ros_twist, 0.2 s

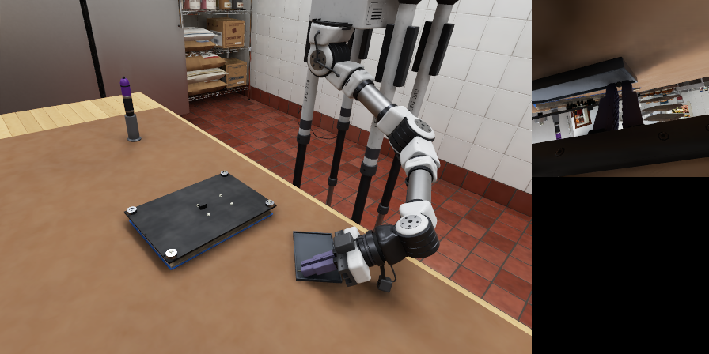R 698 370 18, 55 -63 -54, 76 65 0, 6. Base. Camera 1101 641 529, -59 -61 -52, -74 67 6

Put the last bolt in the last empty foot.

twist: {linear: {x: 0.000, y: 0.001, z: 0.025}, angular: {x: 0.01, y: 0.02, z: 0.00}}
gripper: {position: 0.003}
cmd_vel: {linear: {x: 0.000, y: 0.000}, angular: {z: 0.00}}
